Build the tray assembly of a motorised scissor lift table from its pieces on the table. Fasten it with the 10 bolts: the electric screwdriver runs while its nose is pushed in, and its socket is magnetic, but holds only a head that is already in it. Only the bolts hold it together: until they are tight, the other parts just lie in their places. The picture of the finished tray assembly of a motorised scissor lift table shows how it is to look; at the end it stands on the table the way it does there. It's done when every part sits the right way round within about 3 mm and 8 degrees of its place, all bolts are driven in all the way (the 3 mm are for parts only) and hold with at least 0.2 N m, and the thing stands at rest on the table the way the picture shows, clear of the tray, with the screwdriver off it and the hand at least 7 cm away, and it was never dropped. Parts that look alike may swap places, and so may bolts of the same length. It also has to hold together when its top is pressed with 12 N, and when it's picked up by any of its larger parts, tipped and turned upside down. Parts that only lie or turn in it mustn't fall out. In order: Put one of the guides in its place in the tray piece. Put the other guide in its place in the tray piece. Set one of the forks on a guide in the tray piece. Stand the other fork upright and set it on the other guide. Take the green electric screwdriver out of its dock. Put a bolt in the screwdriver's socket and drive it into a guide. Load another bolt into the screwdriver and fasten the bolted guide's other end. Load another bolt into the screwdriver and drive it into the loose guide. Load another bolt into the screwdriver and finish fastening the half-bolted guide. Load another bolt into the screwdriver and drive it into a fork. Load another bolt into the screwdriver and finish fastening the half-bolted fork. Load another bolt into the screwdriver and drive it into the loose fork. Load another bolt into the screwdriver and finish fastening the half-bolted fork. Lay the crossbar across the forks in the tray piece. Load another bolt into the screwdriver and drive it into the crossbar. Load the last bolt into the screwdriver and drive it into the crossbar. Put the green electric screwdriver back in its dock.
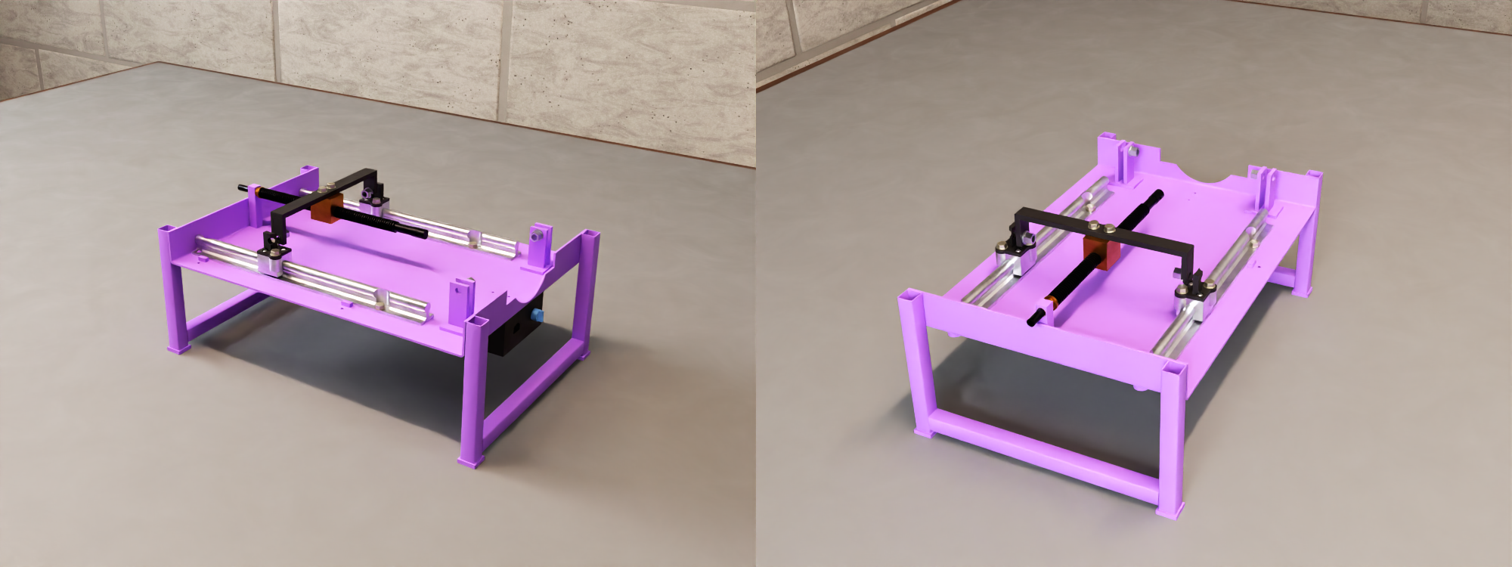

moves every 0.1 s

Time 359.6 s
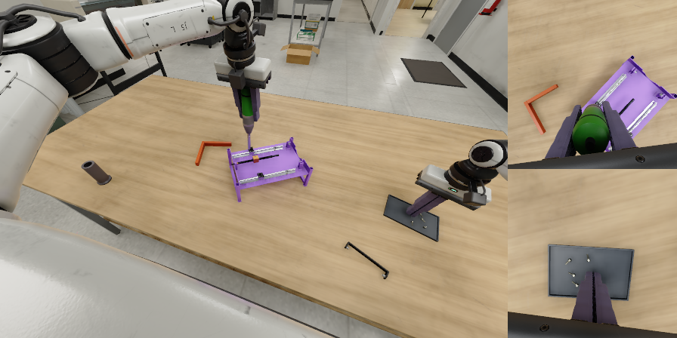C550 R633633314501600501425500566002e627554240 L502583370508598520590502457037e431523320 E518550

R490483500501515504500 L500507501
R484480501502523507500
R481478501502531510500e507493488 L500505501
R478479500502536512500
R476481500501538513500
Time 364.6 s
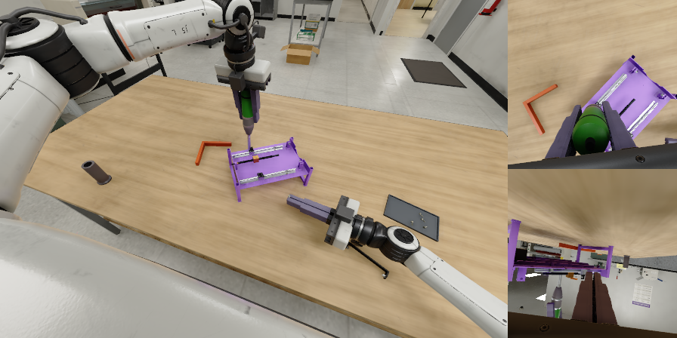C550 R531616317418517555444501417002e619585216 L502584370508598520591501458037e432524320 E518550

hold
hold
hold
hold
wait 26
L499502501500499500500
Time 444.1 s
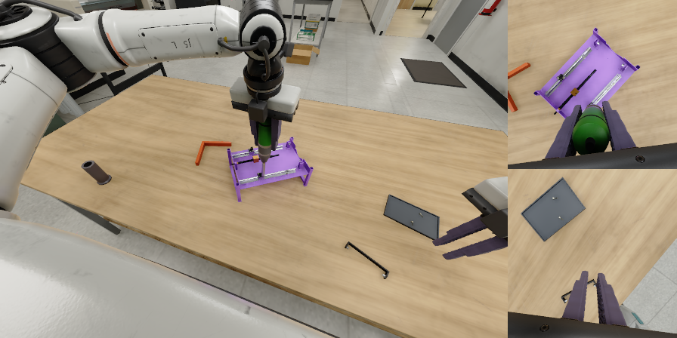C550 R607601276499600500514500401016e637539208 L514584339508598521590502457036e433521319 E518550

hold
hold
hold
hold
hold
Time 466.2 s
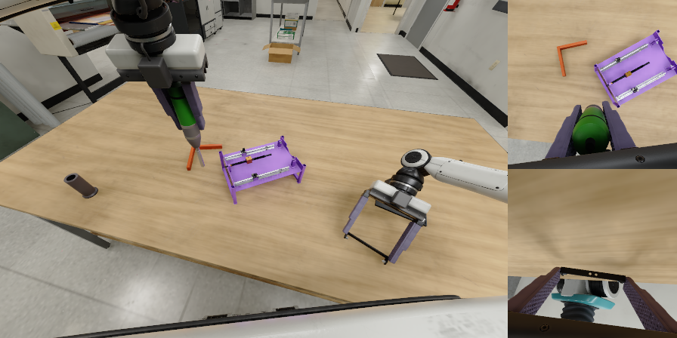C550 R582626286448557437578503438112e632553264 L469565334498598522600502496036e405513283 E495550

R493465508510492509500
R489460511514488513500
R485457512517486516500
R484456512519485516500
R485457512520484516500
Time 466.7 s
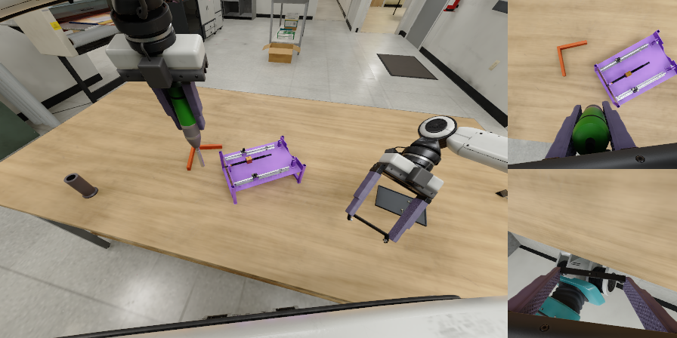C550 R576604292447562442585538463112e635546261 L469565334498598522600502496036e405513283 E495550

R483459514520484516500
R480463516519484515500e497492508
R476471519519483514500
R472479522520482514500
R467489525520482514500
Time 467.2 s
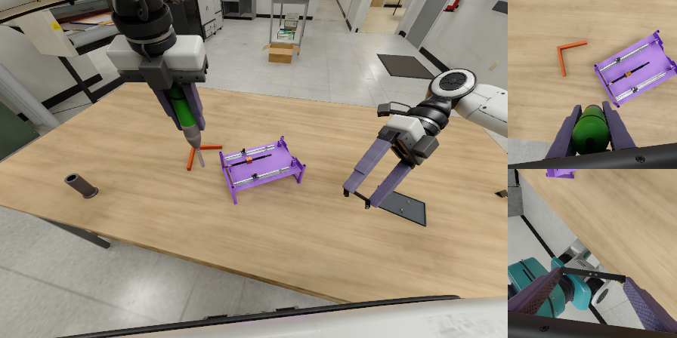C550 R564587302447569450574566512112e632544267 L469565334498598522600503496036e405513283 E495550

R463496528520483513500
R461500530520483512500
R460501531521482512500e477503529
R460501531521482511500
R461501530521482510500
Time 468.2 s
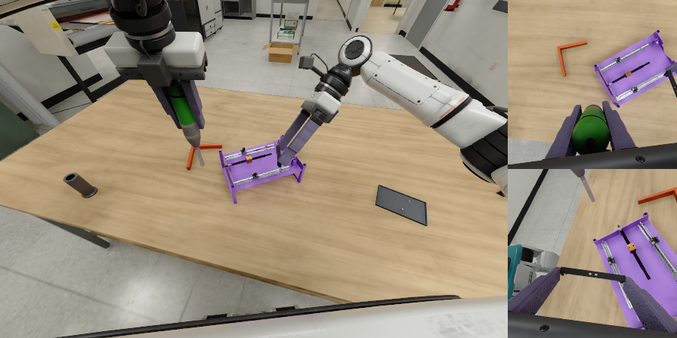C550 R524587334447578467510544589112e601548297 L469564334498598522600503496036e406512283 E495550

R465510529521480507500e467499515
R468515528520482506500
R471519526518483505500
R478523520514487504500
R484525514510491503500
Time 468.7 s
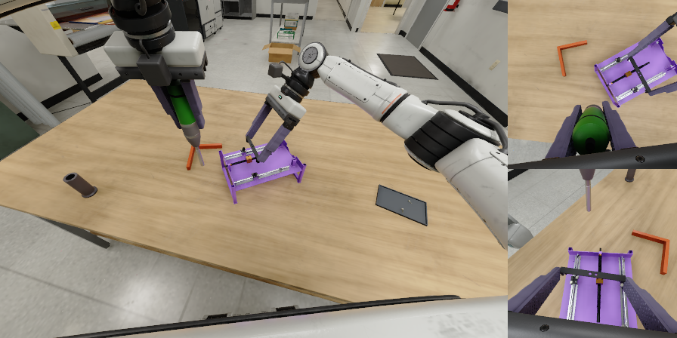C550 R505595350448582477469507595112e583549303 L469564334498598522600503496036e406512283 E495550

R492524508506496502500
R498521503503499500500
R501515500501500500500
R501510499
R501505500
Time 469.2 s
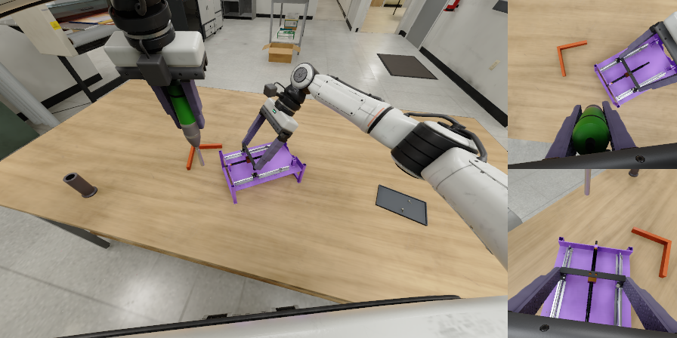C550 R503604352447583480465501594112e580554303 L469564334498598522600502496036e406512283 E495550

R500501500
hold
hold
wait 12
R500501500
R500503500
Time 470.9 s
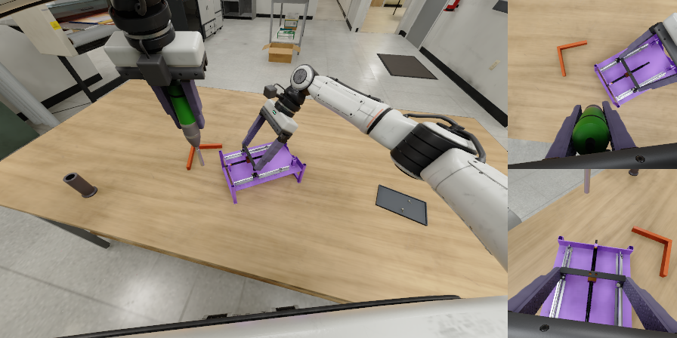C550 R503606352447583480466501594112e580554303 L469564334498598522600502496036e406512283 E495550

R500505499
R499505499
R499505500
hold
R500502500
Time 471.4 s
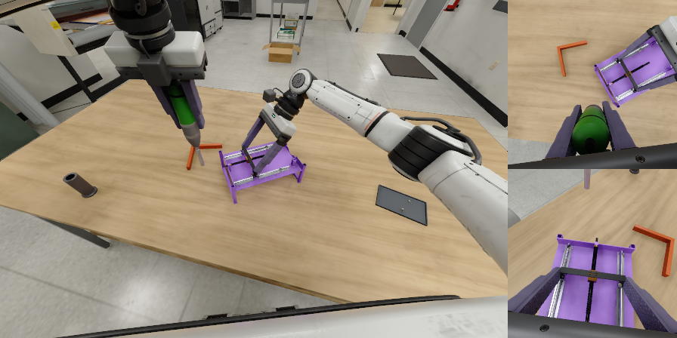C550 R502608352447583480465501594112e580555303 L469564334498598522600502496036e406512283 E495550

hold
hold
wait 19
R501499500
hold
R501498500
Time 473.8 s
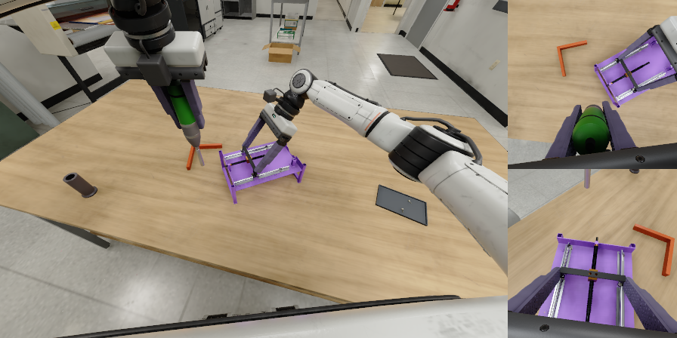C550 R503608352447583480466501594112e580555303 L469564334498598522600502496036e406512283 E495550

R500500500
R500501500
R500502500
hold
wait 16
R500501499
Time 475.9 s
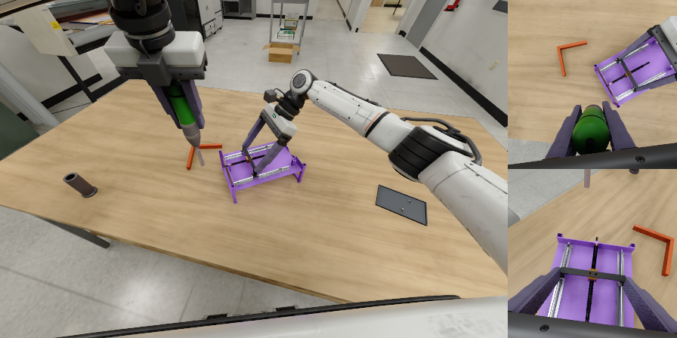C550 R503608352447582480465501594112e580555303 L469564334498598522600502496036e406512283 E495550

R500500499
R499499499
R499499500
hold
R500500500
R500501500
hold
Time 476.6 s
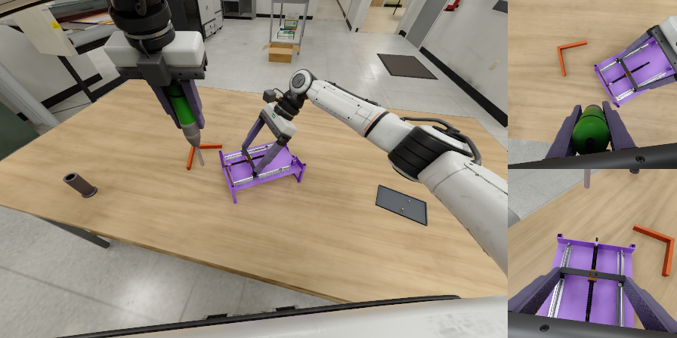C550 R502608352447582480465501594112e580555303 L469564334498598522600502496036e406512283 E495550

hold
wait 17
R501501500501500500516
hold
R500501500500500500500
Re499496501
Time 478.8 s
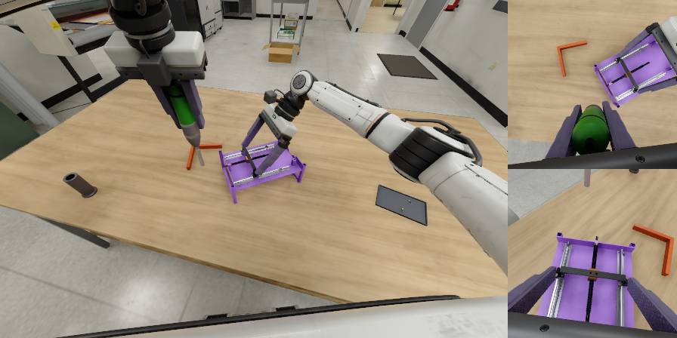C550 R503609352447582480466500594128e580556302 L469564334498598522600502496036e406512283 E495550

R499499499
hold
hold
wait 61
R502496501 L501496499
R503492501 L502494498500498500500
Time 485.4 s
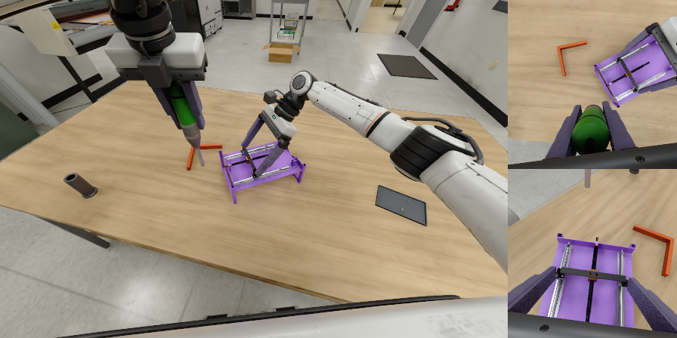C550 R503608352447582480465500594128e581555303 L469564334498598522600502496036e406512283 E495550

R506486501 L507493496500494500500
R508480501499501500500 L513494492500489500500
R515475501497506498500 L522497487500481500500
R522473499494511496500 L529500483500475500500
R530475495489518493500 L534503482500471500500
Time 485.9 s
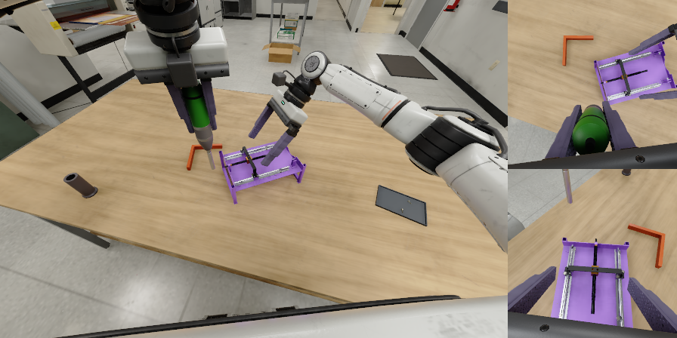C550 R508599352448583481472504596128e586550302 L477562329493598521598502520036e415508286 E495550

R536479492486525490500 L537506481500468500500
R542486491484530489500e533487489 L537507479500468500500
R546490490482534488460 L536506478500469499500
R548494488481536488460 L530507480500473499500
R547497487482536488460 L523509484500479499500
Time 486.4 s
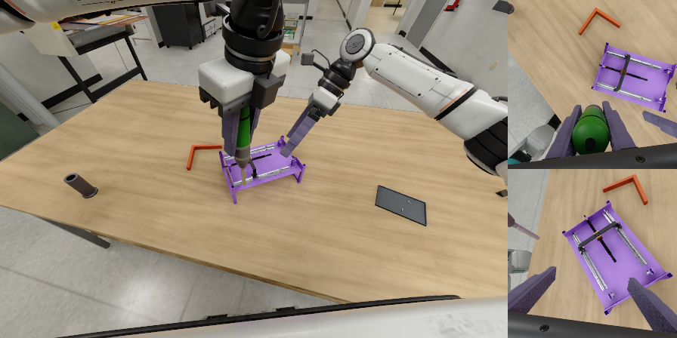C550 R533590347455588484536534587128e604544295 L498567317482597513568503574036e436504290 E495550

R548500487483536489500 L516508490500486499500
R548501487484537489460e530491479 L509505494499492499500
R548501488485537489460 Le504498499
R548500489486537489460 L500499499500499500500
R548500489487538489460
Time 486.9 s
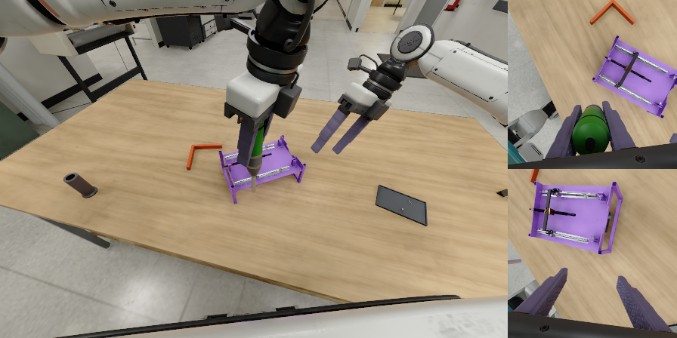C550 R559589339463592487587539529084e620539283 L502569314481598510556503583036e441504290 E495550

R549501488487538489460
R550500490488538490460
R550500491489539491464
R550500490490540491500
R550500489490540491500
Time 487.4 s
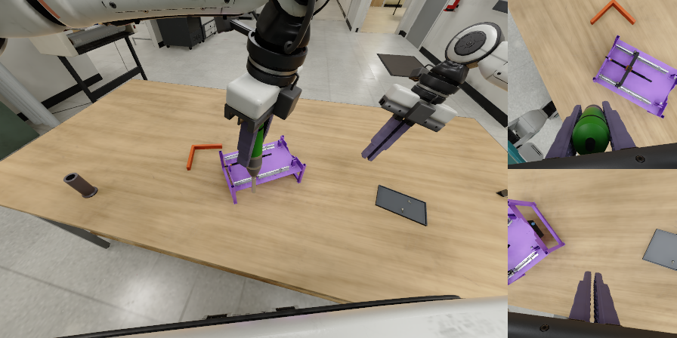C550 R587589333472595491586521453006e631537270 L502570314481598510556503583036e441504290 E495550

R550500488491539491500
R550501488492539491500
R549501489493540491500
R547502490494541492500
R543510490495541492500
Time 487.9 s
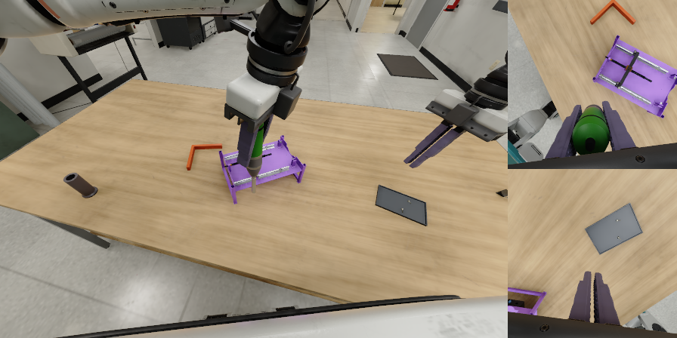C550 R613590327481598495528500404006e637536258 L502569314481598510556503583036e441504290 E495550

R538520490495541492500
R533529491497541493500
R528536492498541493500
R525541493498541494500
R524543495499540494500
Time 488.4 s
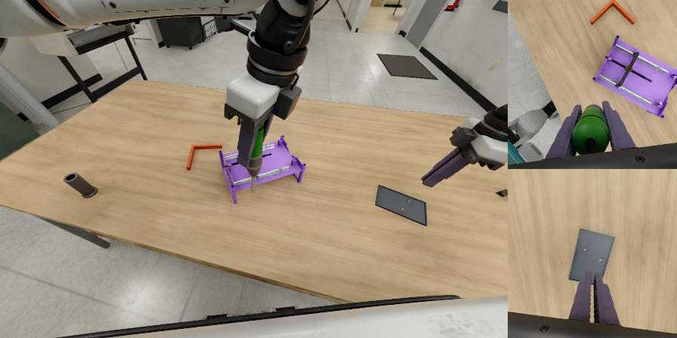C550 R631607323492600498451495413006e639538249 L502569314481598510556503583036e441504290 E495550

R521542496500536494500
R517539496501532495500
R512533498501523497500e500500501
R508525499501515498500
R504515500
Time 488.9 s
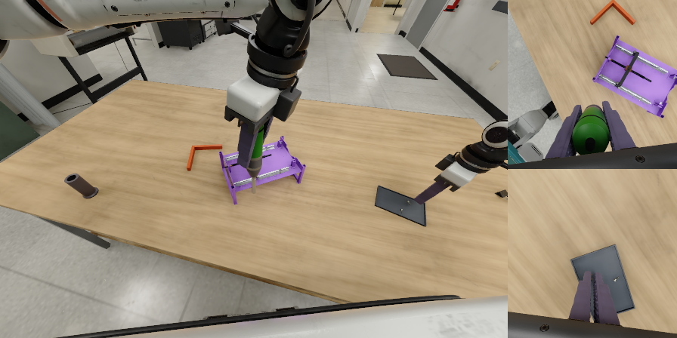C550 R640628321499600501414500449006e639540249 L502570314481598510556503583036e441504290 E495550

R501509500500502499500
R499504500
hold
hold
hold
hold
R500500500
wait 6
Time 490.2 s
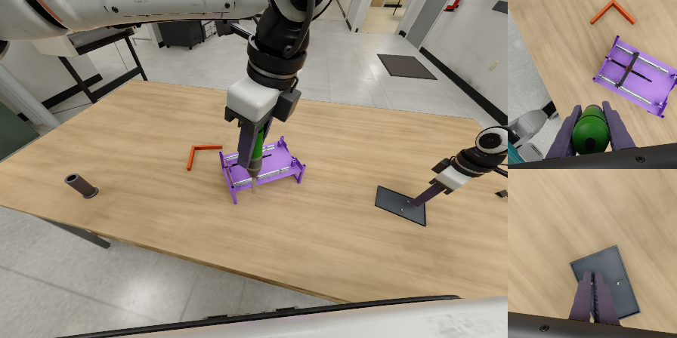C550 R640630321500600501413500451006e639541249 L502570314481598510556503583036e441505290 E495550

R500502500500501500500
R499505500
R499507500500502500500
R499508500
R499508500500502500500
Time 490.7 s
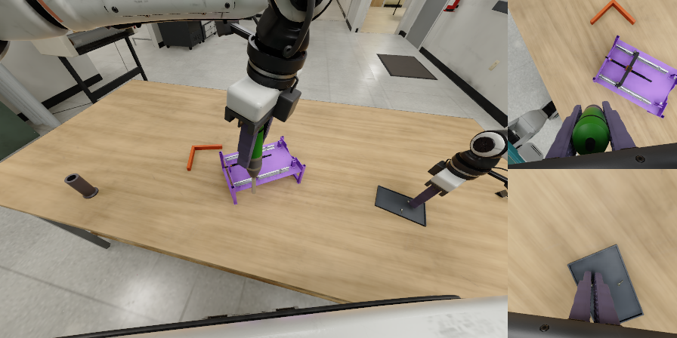C550 R639633321500600501412500453006e639541250 L502570314481598510556503583036e441505290 E495550

R500507499
R500505499
R500503500
R500502500
R500502500
hold
R500502500500500500494
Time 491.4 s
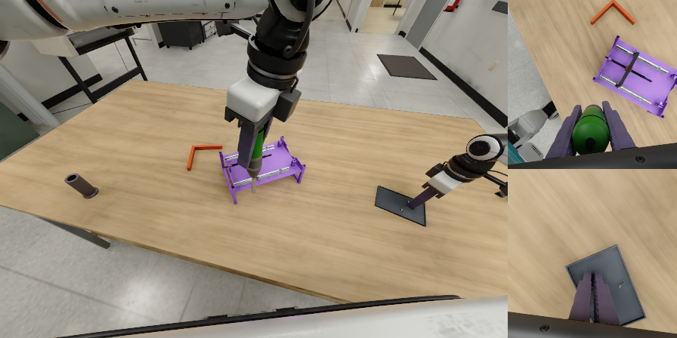C550 R639635321500600501411500454006e639542251 L502570314481598510556503583036e441505291 E495550

hold
hold
hold
hold
hold
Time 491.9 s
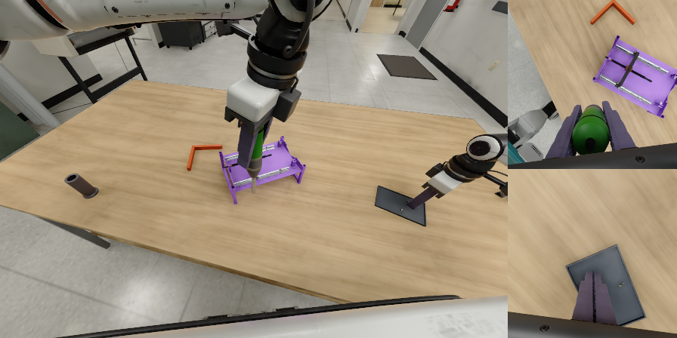C550 R639635321500600501411500454001e639542251 L502570314481598510556503583036e441505291 E495550

hold
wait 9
R500501499
R499497499
R497491499500499501500
R492483500500497503500
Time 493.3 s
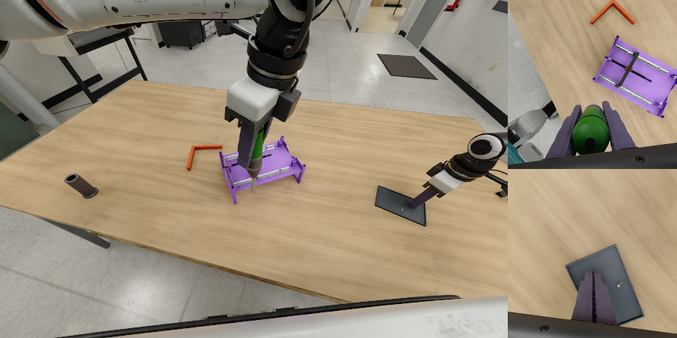C550 R639634321499600501412500453002e639542250 L502570314481598510556503583036e441505290 E495550

R484477499500495506500
R476473498500493510500
R468471498500490513500
R463472497500488514500
R458477496501488515500
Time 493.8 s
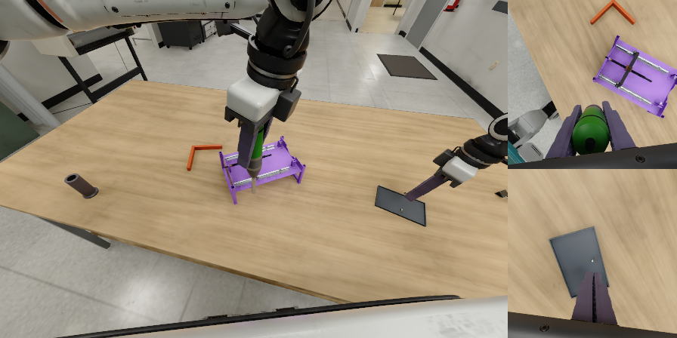C550 R626621321483599501420487442002e640539247 L502570314481598510556503583036e441505290 E495550

R455484496502488516500
R453491495502488516500
R451495496503488516500
R449496497504489516500
R447497497505489516500
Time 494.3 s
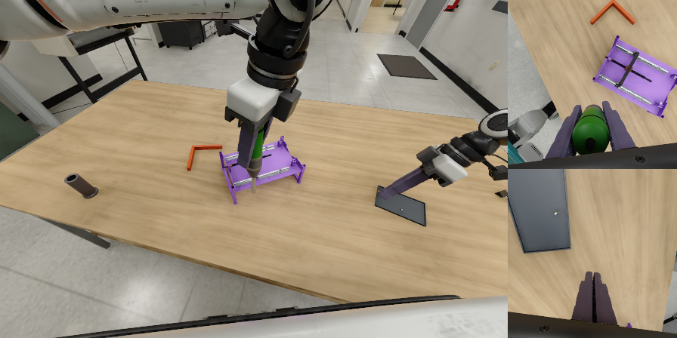C550 R598614318453588498444469423002e640540247 L502570314481598510556503583036e441505290 E495550

R447498496505489516500
R449498496506490516500
R449498496507490516500e498503508
R449498496507491516500
R451497496508492516500
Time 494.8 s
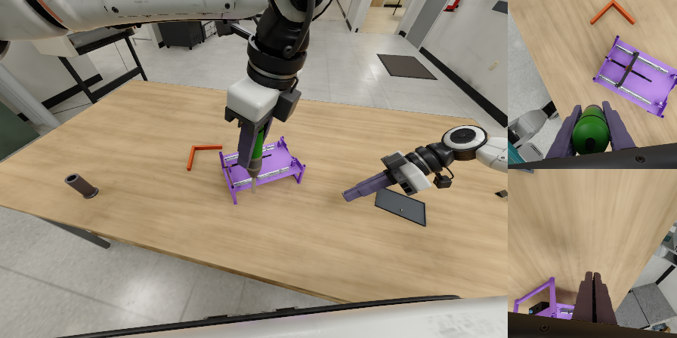C550 R569612316429571496471466410002e639542251 L502571314481598510556503583036e441505290 E495550

R451497495508492516500
R452496496509492516500
R452496496509493516500e494512514
R452497496509493516500
R453498496510494516500
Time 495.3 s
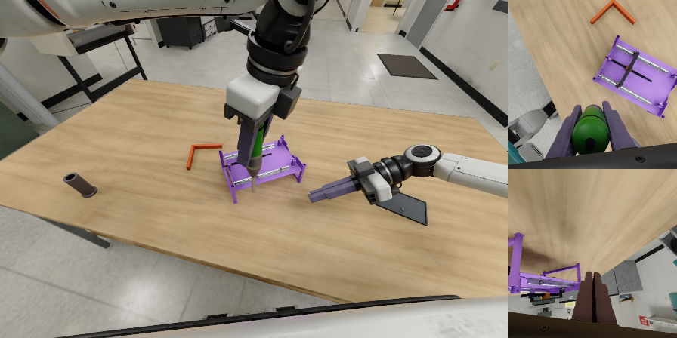C550 R545610314413550494492475403002e635548259 L502569314481598510556503583036e441504290 E495550

R454502494510495516500
R455506495511496516500e485533510
R457509497510497514500e481542506
R460510498508497512500e479543503
R465510498506498509500e479539502
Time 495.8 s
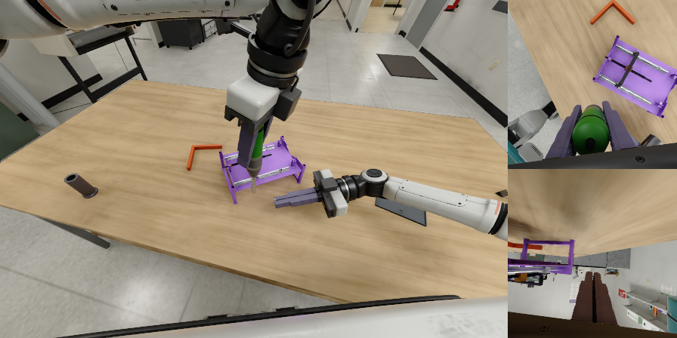C550 R518614312403522492507496400002e626568264 L502570314481598510556503583036e441504290 E495550

R471507497504499506500
R478504497503500503500e488520499 L500499500
R486502498 L500503500
R493502499 L500508500
R497501500e498504499 L501513501
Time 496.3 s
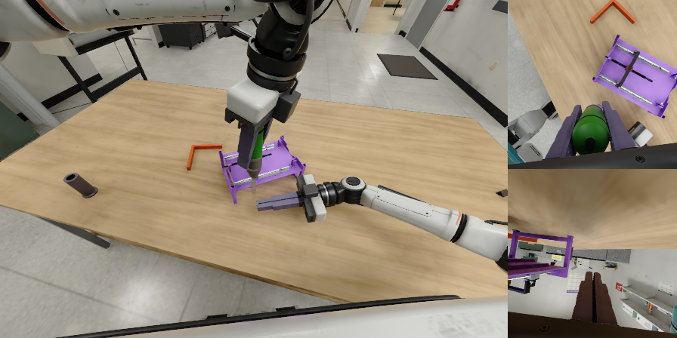C550 R507616311402517493508500400002e620577264 L502572314481598510556503583036e441505291 E495550

L500517501
L500517500
L500514499
L500509500
L500504500
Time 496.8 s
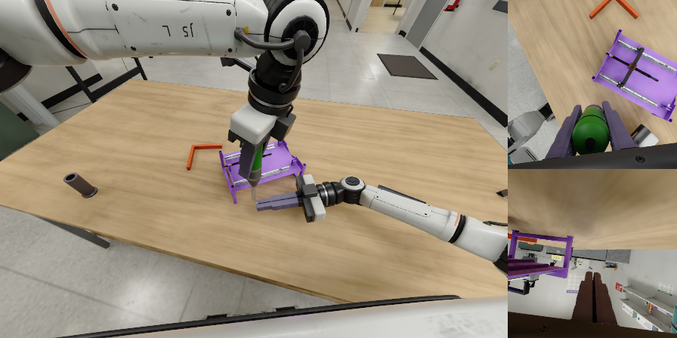C550 R507616311402517492508500400002e620578264 L502580315481598510556503583036e441509292 E495550

L500501499
hold
hold
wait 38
L501499500
L503500500
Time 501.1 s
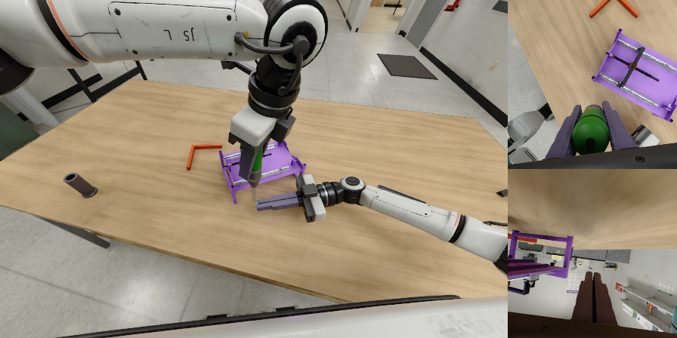C550 R507616311402517492508500400002e620578264 L502581314481598510556503583036e441509292 E495550

L504502499
L505503498
L504503498
L502502499
L501501499
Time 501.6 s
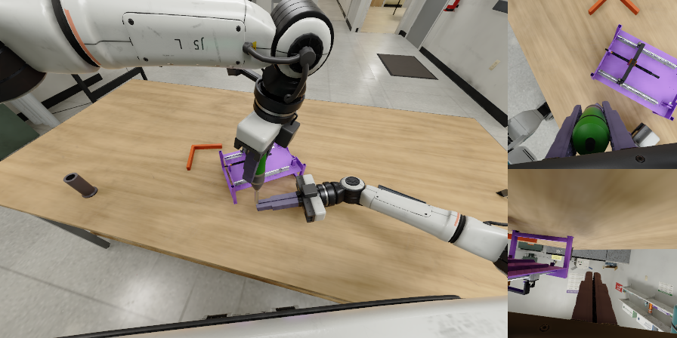C550 R507616311402517492508500400002e620578264 L504583314481598510556503583036e442510293 E495550

hold
R500499500 L501500500500504500500
L501500500500510500500
L501500501500517500500
L501500501499523500500
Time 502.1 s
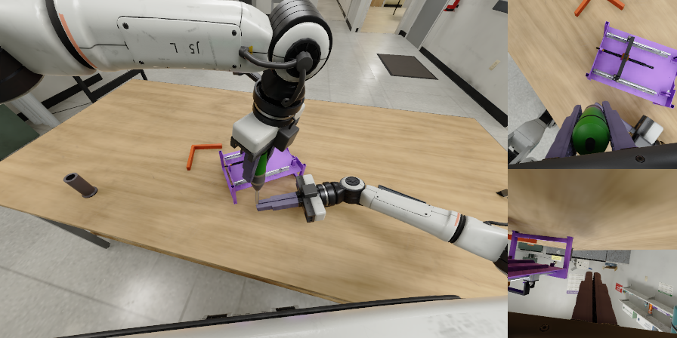C550 R507616311402518492508500400002e620578264 L505583314483598513571503570036e441511293 E495550

L501500501499526500500
L502500501500526500500
L503499501500526500500
L503499501500526500500
L503499501500527500500
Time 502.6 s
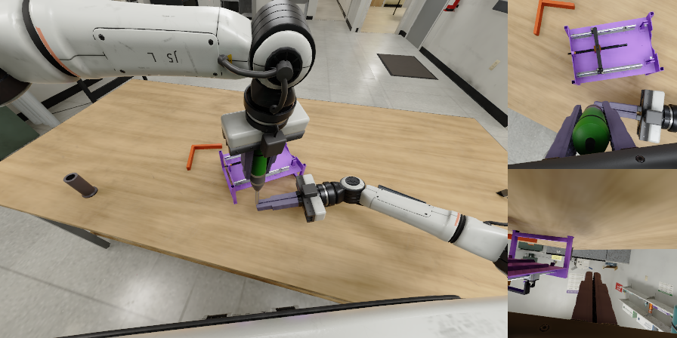C550 R507616311402517493508500400002e620578264 L506583315492598520596503527036e436513293 E495550

L503498500499527500500
L503499500500526500500
L503499500500526500500
L503499500500526500500
L503499499500526500500
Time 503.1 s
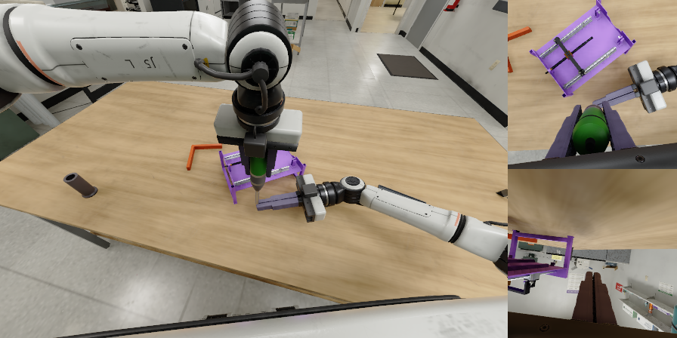C550 R507616311402517493508500400001e620578264 L508583314503598521597503476036e431516293 E495550

L502499499500522500500
L501499499500516500500
L501498500500509500500
hold
L500499500
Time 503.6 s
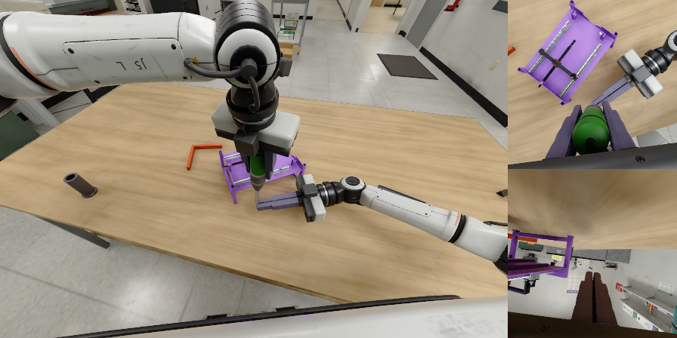C550 R507615311402517493508500400002e620578264 L509583314507598520590503457036e428518293 E495550

R500500499
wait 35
R500500500500500500515
R500500500500500500514
hold
hold
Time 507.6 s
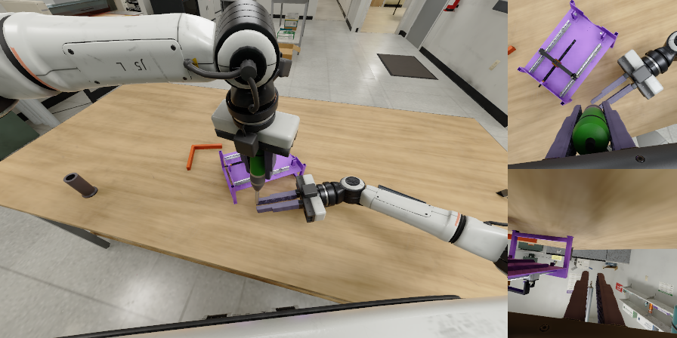C550 R507615311402517493508500400016e620578264 L508583314507598520590503457036e428518293 E495550

hold
hold
R501500500 L500497499
R505499500 L500495499
R510497500e504499493 L500492500
R518496500501500498500 L499485502
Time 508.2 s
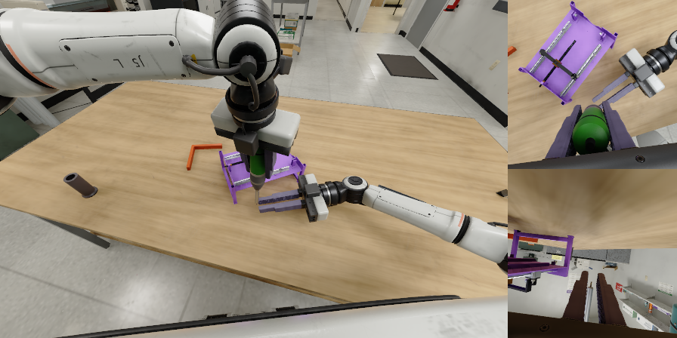C550 R509615311402517493507500400016e621578262 L508582314507598520590503457036e428517293 E495550

R526497501503499495500 L498480506500498500500
R535499502506498492500 L498478514500496500500
R541502501509497489500 L496478522500494501500
R545505501514495486500 L495481531500491500500
R547507500518492485494 L494485538501489500500
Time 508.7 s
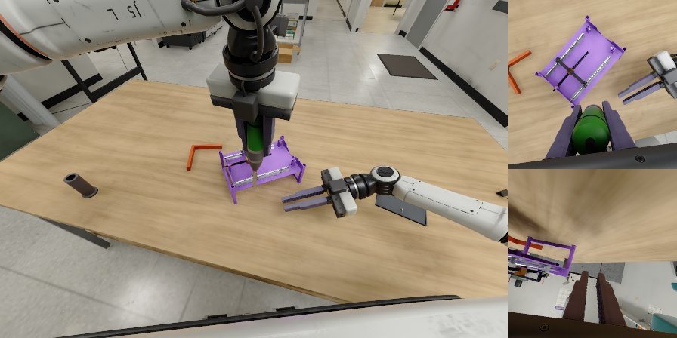C550 R529616312407536492513514402016e630566258 L507572324504598520594503466036e430513292 E495550

R548506500522489485500 L492488542501488500500
R548505500525486485500 L491489543501487500500
R546505500527483486504 L491489542501487500500
R543505501527480487500 L491490539501488500500
R540504501527477488500 L492496533501491500500
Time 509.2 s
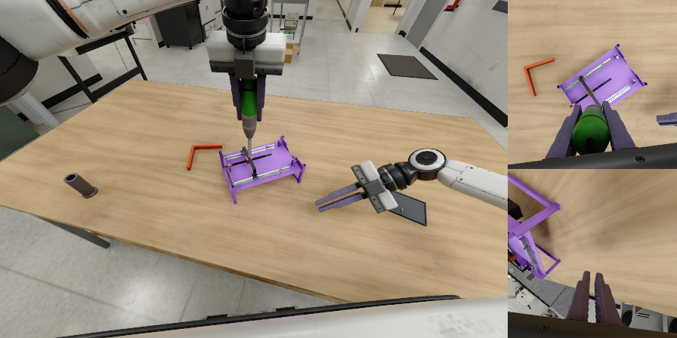C550 R552618311421561493542546422010e637554251 L503567345500598520599503487036e440512293 E495550

R539504501527475489500 L494504526502493499500
R537504501526473490500 L497511516502495499500
R535504500525471490500 L499513508501497500500
R533503500525469491500 L500512503
R532503499524468491500 L500508500
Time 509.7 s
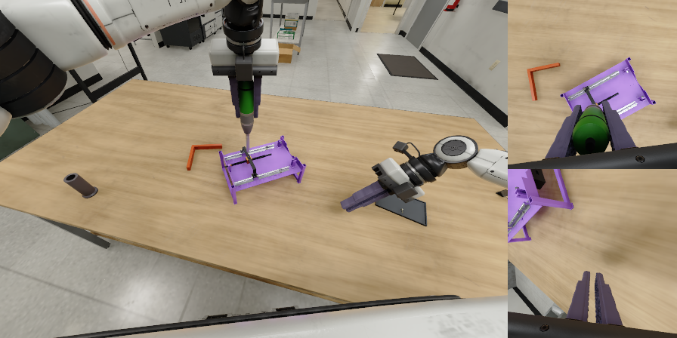C550 R575621311441580493581558490010e639548247 L501572355498598522600502497036e442515294 E495550

R531503499522467491500 L500503499
R529502501521466492500 L500501499
R529501501520465492500
R528501500519464492500
R526501500517463493500
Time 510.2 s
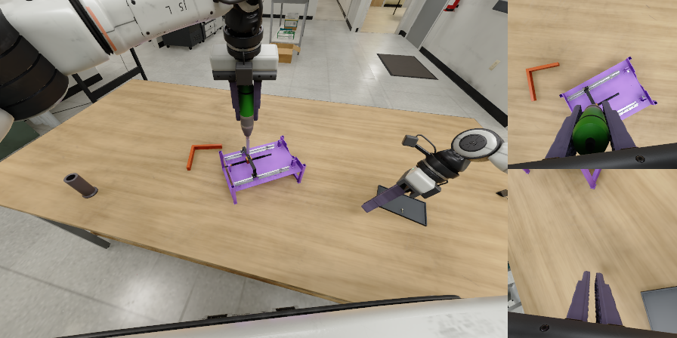C550 R592622312459591495570535563010e640544245 L501573355499598522600502497036e442516294 E495550

R526502500516462493500
R526502500515462493500
R525501500514461493500
R524501500513460493500
R524501500511460493500
